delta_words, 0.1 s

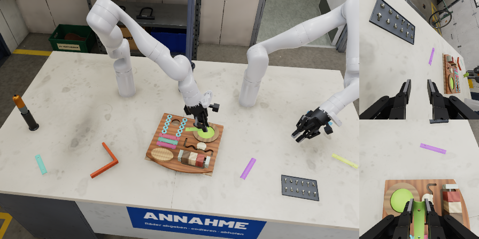R 111 961 805, 36 92 -13, -30 -2 -95, 21. L 530 1004 782, -69 62 -38, -69 -72 10, 33. Camera 1103, 0 75 66, 100 0 0

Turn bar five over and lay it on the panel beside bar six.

R left 35 down 16 away 6 tipaway 1 tipleft 9 close 4 L right 23 down 4 near 5 tipaway 6 ccw 6 tipright 5
